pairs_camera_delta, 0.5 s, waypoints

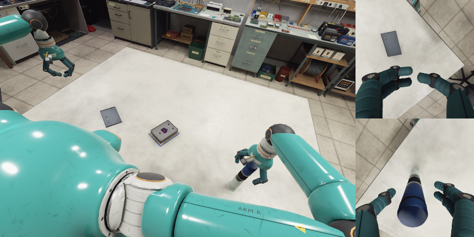R 277 205 633, -7 66 75, -38 -71 59, 79, tips 0 -49 146, 12 48 147, -12 48 147. L -548 -205 765, -8 66 74, -95 17 -26, 8, tips 0 13 129, 12 -12 131, -12 -12 131. Base. Camera 1530, 8 -66 -74

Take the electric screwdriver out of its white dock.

R: position x=-2 y=+20 z=+19 rotation rx=+2.5 ry=-0.7 rz=+0.9 grip=-27 thumb thumb_x=+0 thumb_y=+14 thumb_z=+0 index index_x=+0 index_y=-14 index_z=+0 middle middle_x=+0 middle_y=-14 middle_z=+0 | L: grip=+1 thumb thumb_x=+0 thumb_y=+0 thumb_z=+0 index index_x=+0 index_y=+0 index_z=+0 middle middle_x=+0 middle_y=+0 middle_z=+0 | base forward=+0 left=+0 turn_left=+0.0
